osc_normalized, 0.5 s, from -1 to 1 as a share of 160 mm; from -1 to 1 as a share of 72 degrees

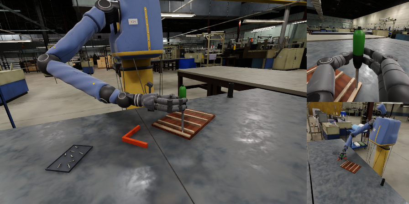R 813 -5 171, 49 87 -3, 87 -49 -2, 21, tips 0 -22 176, 15 21 178, -15 22 177. Base. Camera 1343 -292 374, -91 27 -31, 30 95 -6

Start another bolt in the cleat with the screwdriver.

[-0.003, 0.005, -0.050, 0.000, 0.000, 0.000, 0.92, 0.000, 0.000, 0.000, 0.000, 0.000, 0.000, 0.000, 0.000, 0.000, 0.000, 0.000, 0.000]
